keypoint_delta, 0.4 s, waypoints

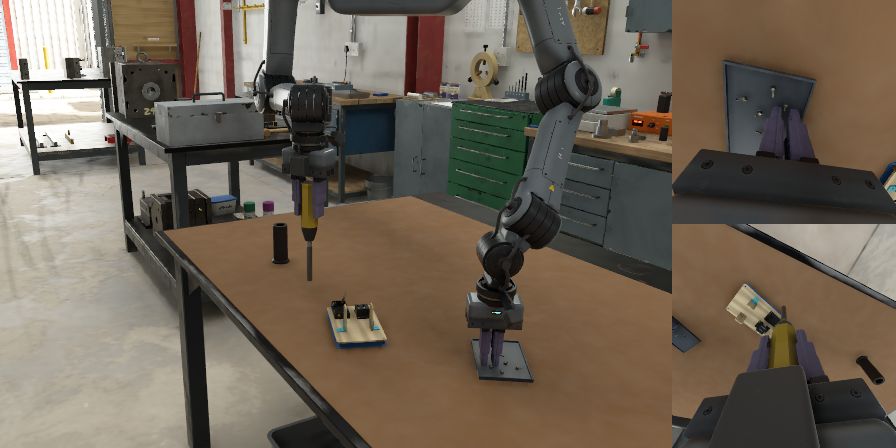R -51 338 1203, 0 100 0, -89 0 46, 32. L 288 575 1045, 1 100 7, -100 0 9, 9. Base. Camera 594, 0 29 96, 100 -1 0

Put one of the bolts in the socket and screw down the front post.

R500499500471500514528500485 L500503500509500499491500500 B500500500
